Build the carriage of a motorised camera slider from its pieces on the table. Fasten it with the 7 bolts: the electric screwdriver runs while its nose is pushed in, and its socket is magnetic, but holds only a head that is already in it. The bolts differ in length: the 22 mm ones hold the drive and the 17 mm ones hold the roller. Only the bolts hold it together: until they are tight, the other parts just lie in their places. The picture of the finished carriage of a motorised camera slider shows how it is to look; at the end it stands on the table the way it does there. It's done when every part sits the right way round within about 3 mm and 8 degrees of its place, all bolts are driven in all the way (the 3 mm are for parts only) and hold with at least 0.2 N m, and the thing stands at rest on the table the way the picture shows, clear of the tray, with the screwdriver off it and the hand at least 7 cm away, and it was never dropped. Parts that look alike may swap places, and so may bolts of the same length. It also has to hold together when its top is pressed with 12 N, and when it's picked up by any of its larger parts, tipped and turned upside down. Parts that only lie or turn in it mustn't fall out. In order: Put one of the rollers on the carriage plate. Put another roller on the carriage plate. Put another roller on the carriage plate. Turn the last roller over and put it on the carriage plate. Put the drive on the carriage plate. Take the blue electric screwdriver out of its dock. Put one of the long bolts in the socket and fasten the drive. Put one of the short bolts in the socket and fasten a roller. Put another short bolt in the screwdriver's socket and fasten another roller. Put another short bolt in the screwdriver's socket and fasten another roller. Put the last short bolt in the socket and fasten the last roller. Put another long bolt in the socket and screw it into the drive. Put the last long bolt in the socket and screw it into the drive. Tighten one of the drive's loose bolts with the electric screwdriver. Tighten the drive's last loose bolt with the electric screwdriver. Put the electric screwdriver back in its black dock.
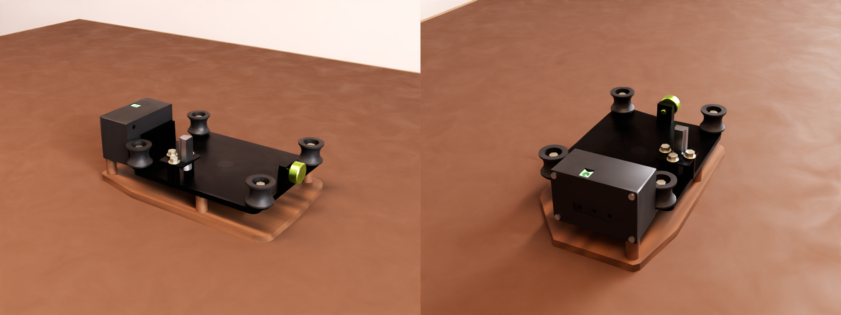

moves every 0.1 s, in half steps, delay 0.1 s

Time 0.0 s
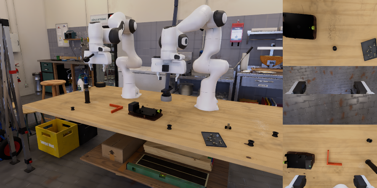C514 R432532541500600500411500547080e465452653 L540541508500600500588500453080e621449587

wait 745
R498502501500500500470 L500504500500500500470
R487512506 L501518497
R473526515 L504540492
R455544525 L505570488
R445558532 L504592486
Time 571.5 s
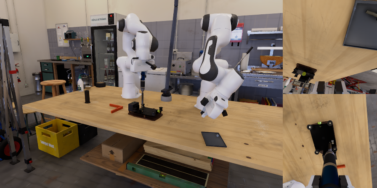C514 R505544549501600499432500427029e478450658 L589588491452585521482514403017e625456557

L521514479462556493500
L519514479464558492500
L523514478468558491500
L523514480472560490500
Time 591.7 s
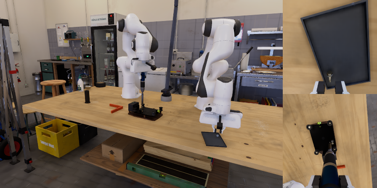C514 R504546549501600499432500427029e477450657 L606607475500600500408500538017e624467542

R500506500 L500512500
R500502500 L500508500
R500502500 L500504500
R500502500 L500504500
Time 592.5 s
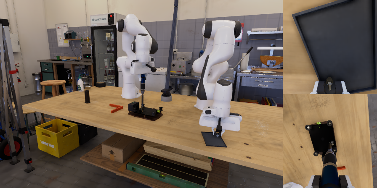C514 R505548548501600499432500427029e477451655 L606610475500600500408500539017e623469540

L500500500500500500483
hold
hold
hold
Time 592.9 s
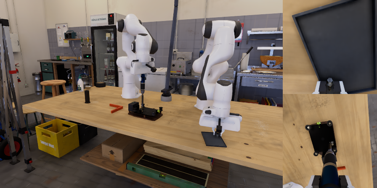C514 R505548548501600499432500427029e477451656 L606610475500600500408500539011e623469539

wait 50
R500500500
R500504500 L495498504
R500508500 L487494506
R500510500 L483496507
R500510500 L485500507
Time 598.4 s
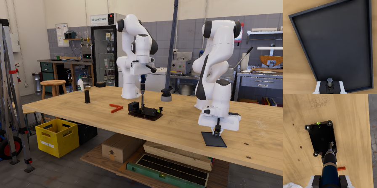C514 R505549548501600499432500427029e476451655 L605610475500600500408500539011e623468540

R501508502 L491504505
R500504500 L494504502500500500514
R500502500 L498502501500500500506
L500500500
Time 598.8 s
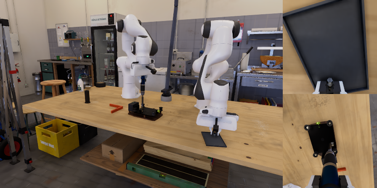C514 R505551548501600499432500427029e476451654 L602610476500600500408500539011e622469540

hold
hold
R500500500
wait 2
R499500498
hold
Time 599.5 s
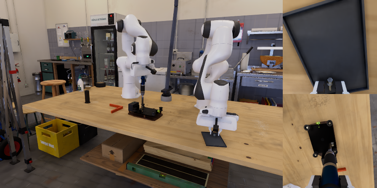C514 R505552548501600499432500427029e476451654 L602610476500600500408500539017e622469540

hold
hold
R498500501
hold
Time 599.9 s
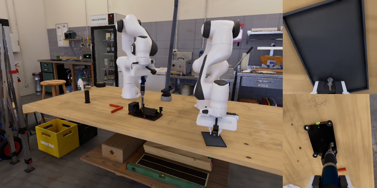C514 R505552548501600499432500427029e475451654 L602610476500600500408500539017e622469540

hold
hold
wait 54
R500500500 L501500502
R500502500 L502500508
